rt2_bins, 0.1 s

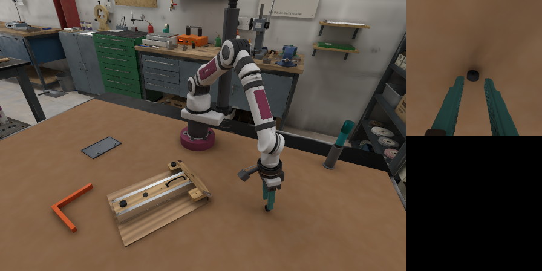R 274 379 46, -10 16 -98, -86 -51 0, 31. Camera 785 337 599, -78 -30 -55, -39 92 4

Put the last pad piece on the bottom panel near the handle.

0 129 127 125 140 135 129 157
